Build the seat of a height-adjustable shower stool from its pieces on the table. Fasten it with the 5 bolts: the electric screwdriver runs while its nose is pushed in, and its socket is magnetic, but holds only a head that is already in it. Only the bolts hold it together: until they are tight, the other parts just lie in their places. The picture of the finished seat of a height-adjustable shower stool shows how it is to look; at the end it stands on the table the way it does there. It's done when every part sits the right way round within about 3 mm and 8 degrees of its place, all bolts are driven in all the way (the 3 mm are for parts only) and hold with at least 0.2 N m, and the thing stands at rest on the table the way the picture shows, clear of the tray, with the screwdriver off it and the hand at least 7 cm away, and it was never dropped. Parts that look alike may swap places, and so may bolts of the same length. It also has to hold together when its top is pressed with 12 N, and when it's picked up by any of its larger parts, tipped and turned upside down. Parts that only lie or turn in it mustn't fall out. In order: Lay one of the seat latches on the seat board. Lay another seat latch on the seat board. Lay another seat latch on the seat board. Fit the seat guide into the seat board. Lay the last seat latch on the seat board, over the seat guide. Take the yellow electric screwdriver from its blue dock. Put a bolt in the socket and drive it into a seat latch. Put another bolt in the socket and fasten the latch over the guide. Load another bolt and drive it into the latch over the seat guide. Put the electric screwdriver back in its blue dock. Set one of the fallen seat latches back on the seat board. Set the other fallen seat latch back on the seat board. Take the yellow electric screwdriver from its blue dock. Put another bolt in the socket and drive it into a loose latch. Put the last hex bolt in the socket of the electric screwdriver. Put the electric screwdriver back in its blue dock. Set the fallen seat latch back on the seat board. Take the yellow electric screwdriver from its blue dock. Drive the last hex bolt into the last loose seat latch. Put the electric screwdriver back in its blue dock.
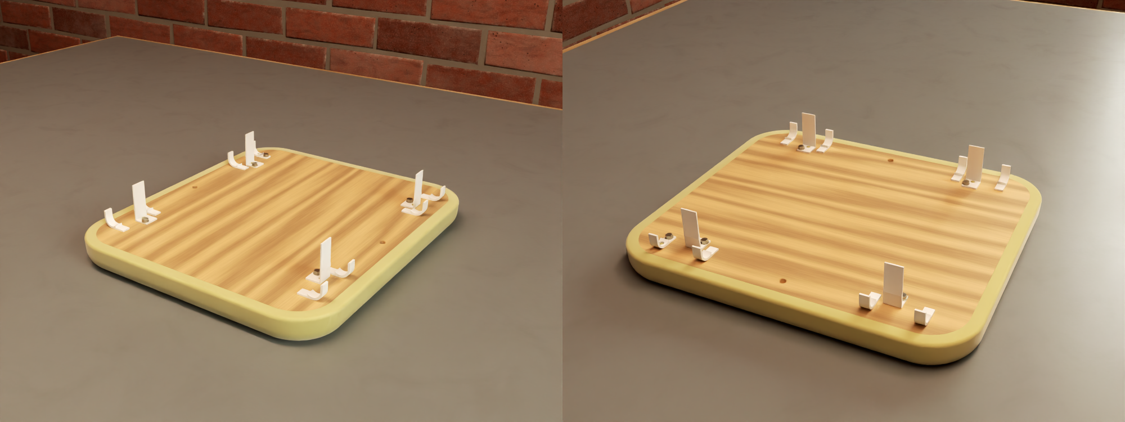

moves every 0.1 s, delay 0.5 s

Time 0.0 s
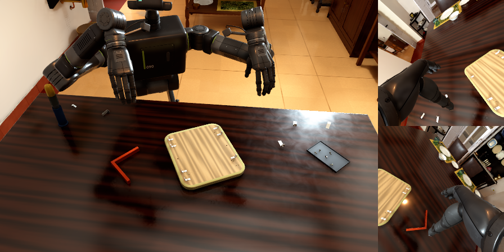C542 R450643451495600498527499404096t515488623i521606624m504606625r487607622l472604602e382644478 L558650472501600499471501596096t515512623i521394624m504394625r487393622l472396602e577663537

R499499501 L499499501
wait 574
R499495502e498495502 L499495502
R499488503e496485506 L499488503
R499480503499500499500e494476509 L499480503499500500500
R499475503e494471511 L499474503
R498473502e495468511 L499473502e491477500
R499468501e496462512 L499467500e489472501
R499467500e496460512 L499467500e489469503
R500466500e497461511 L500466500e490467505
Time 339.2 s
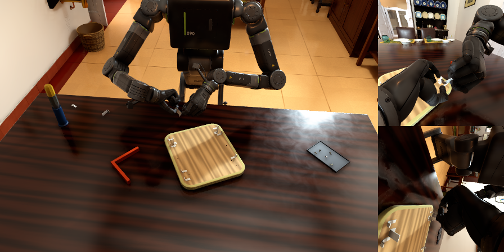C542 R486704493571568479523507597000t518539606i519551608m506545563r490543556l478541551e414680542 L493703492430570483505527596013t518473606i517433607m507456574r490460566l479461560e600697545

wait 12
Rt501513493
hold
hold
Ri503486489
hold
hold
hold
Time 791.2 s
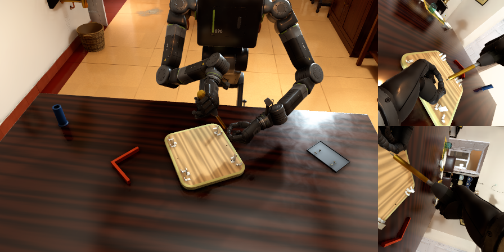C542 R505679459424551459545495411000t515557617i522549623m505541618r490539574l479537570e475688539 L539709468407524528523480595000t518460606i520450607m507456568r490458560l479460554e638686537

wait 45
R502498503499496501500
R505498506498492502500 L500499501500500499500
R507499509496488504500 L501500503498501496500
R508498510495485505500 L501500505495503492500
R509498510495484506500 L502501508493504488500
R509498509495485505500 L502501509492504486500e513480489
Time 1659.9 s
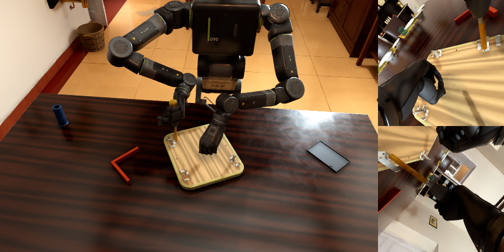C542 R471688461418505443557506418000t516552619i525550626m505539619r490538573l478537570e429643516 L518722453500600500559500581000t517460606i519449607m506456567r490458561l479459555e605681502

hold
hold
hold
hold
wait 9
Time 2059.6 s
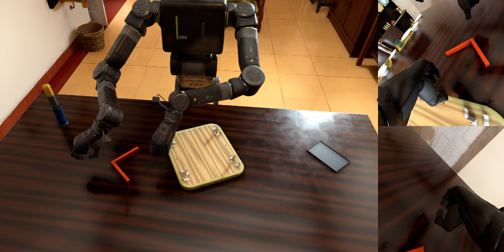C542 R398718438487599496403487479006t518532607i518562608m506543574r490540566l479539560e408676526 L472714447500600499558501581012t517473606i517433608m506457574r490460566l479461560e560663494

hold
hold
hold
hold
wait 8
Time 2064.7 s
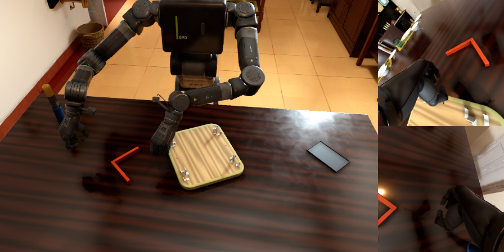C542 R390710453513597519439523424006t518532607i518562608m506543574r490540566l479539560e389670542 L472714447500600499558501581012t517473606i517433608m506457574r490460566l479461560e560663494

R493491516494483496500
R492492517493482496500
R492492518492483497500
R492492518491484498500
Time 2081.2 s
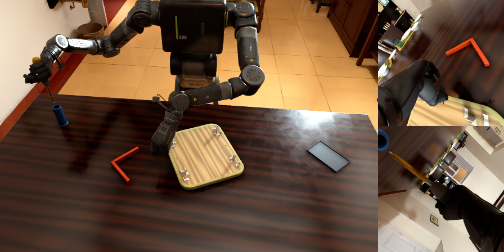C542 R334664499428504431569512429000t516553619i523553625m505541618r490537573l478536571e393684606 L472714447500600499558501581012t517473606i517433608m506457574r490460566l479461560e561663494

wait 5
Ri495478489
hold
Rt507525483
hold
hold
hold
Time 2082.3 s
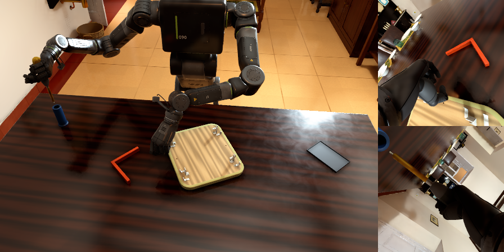C542 R334664499428504431569512429000t516554619i524553625m505541618r490537573l478536571e393684606 L472714447500600499558501581012t517473606i517433608m506457574r490460566l479461560e561663494

hold
Ri495478488
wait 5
Rt508525483
hold
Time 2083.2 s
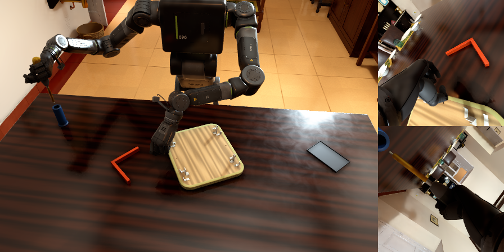C542 R334664499428504431569512429000t516554619i524552625m505541618r490537573l478536571e393684606 L472714447500600499558501581012t517473606i517433608m506457574r490460566l479461560e561663494

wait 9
Ri494478488
hold
hold
Rt508525483
hold
hold
Rt509525483
hold
hold
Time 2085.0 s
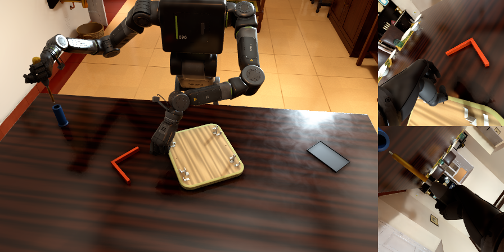C542 R334664499428504431569512429000t516554619i524551625m505541618r490537573l478536571e393684606 L472714447500600499558501581012t517473606i517433608m506457574r490460566l479461560e561663494

hold
hold
hold
Ri493478488
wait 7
Rt510525483
Ri493478488
hold
hold
Rt510526482
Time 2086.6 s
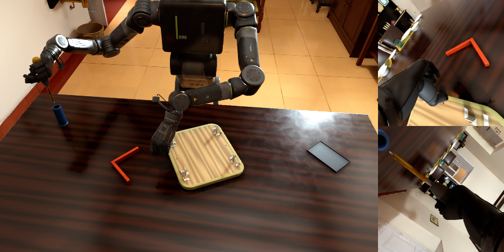C542 R334664499428504431569512429000t516554619i524551624m505541618r490537573l478536571e393684606 L472714447500600499558501581012t517473606i517433608m506457574r490460566l479461560e561663494

hold
Ri493477487
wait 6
Rt511526482
hold
hold
hold
hold
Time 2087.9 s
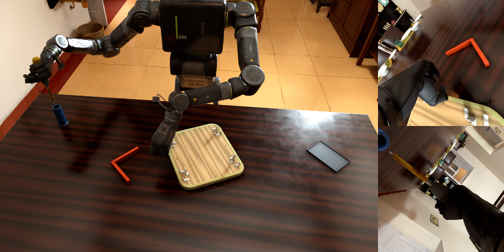C542 R334664499428504431569512429000t516554619i524551625m505541618r490537573l478536571e393684606 L472714447500600499558501581012t517473606i517433608m506457574r490460566l479461560e561663494

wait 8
Rt512526482
hold
hold
hold
Ri493476487
hold
Ri493476486
hold
hold
Rt512526481
hold
hold
hold
hold
Rt513526481
hold
hold
hold
hold
hold
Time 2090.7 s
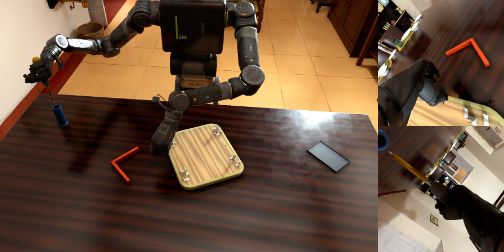C542 R334664499428504431569512429000t516554619i524551624m505541618r490537573l478536571e393684606 L472714447500600499558501581012t517473606i517433608m506457574r490460566l479461560e561663494

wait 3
Ri493476486
hold
hold
R502498500 L502499500
R511498495501500497500 L512500496499500500500
R524499489503500494500 L526501491497501499500
R536498481505500491500 L538501486496501498500
R544498476506500489500 L544500484496501497500
R546499475506500488500 L547501483495501496500
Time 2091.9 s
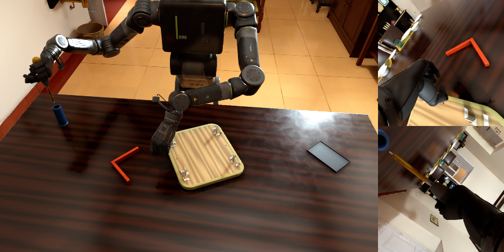C542 R334664499428504431569512429000t516554619i524551624m505541618r490537573l478536571e393684606 L472714447500600499558501581012t517473606i517433608m506457574r490460566l479461560e561663494

R544499477506499489500 L547502482495501496500e531493503
R543499478506499490500 L547503482495500495500
R545499477506499490500t514527481 L548502483495499494500
R546500477506498491500 L547503484496499493500
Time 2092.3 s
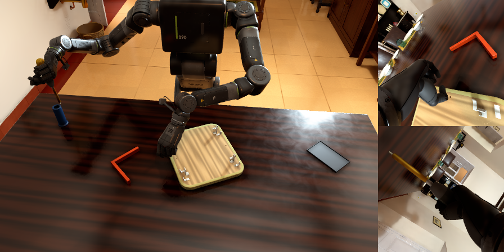C542 R342664495429512431570509429000t516554619i524551624m505541618r490537573l478536571e392682605 L481715443502600495559503581012t517473606i517433608m506457574r490460566l479461560e568664494

R546501478505497492500 L547504484496499492500
R544501477505497493500e494497470 L546504483496499492500e519492505
R544501477505497494500 L545503484496499492500
R543500477504497495500 L536501487497499493500
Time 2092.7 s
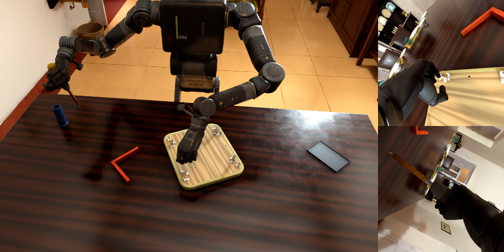C542 R361665484432528432571504430000t516554619i524551624m505541618r490537573l478536571e388681598 L501715435508599488560505580012t517473606i517433608m506457574r490460566l479461560e581661496

R544500478504497496500e503502463 L526501490498499494500
R545500478504496496500 L514499494
R546500477503496497500
R545501477502496498500e517509459
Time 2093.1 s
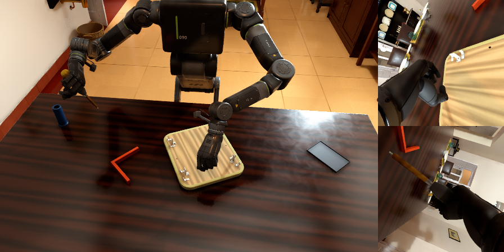C542 R378667475437539433573501432000t516554619i524551624m505541618r490537573l478536571e384679587 L518717429518597483560504580012t517473606i517433608m506457574r490460566l479461560e591659498

R545501477501496499500
R545501477501496500500
R545501477501496501500
R545501478500495502500
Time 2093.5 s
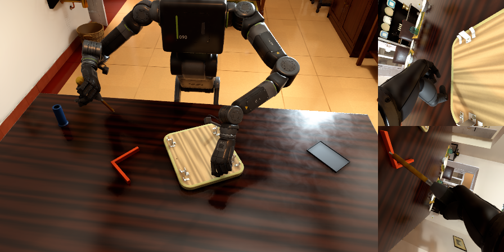C542 R399668464443547433576501435000t516554619i524551624m505541618r490537573l478536571e385680571 L532718423527594479559501581012t517473606i517433608m506457574r490460566l479461560e594657499

R545500478499495503500e528507469 L501499501
R545501479497496503500
R547503479497496503500
R546503479496496504500
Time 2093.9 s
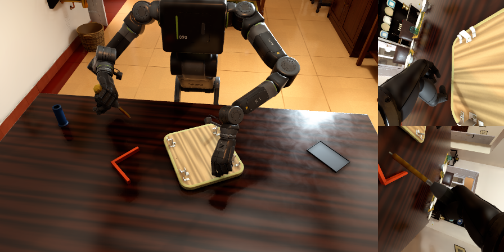C542 R417669453446549431579502439000t516554619i524551624m505541618r490537573l478536571e393683554 L533718423527594479559501581012t517473606i517433608m506457574r490460566l479461560e594657499

R547503479495495505500
R546503479494495506500
R545503479493496506500
R544504478493496506500
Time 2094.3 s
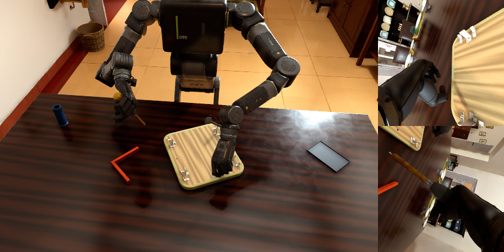C542 R436671443448545427583504444000t516554619i524551624m505541618r490537573l478536571e405686541 L533718423527594479559501581012t517473606i517433608m506457574r490460566l479461560e595657499

R544503478492495506500
R544503478491495506500e523495485
R544504478489495506500
R541506480489495506500
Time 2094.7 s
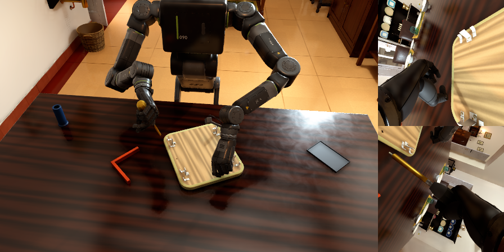C542 R456672433450536421585507449000t516554619i524551624m505541618r490537573l478537571e418687532 L533718423527594479559501581012t517473606i517433608m506457574r490460566l479461560e595657499

R537509483491495505500
R525516489494496504500m499494496
R512523495t514527480
R502525499499499500500
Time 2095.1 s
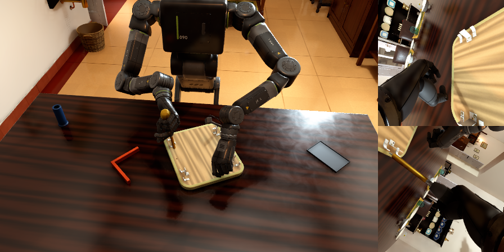C542 R475674422452521415587510453000t516554619i524551624m505541618r490537573l478537571e430687525 L533718423527594479559501581012t517473606i517433608m506457574r490460566l479461560e595657499

R498520501
R498512502
hold
R499500501
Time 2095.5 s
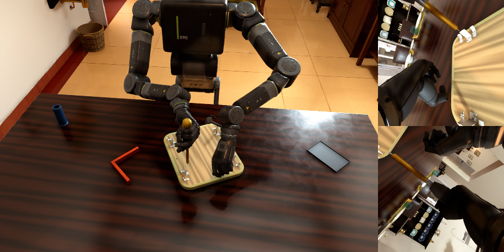C542 R491677414456505410589512457000t516554619i524551624m505541618r490537573l478537571e441687522 L533718423527594479559501581012t517473606i517433608m506457574r490460566l479461560e595657499

R499499501501500499500
hold
hold
hold
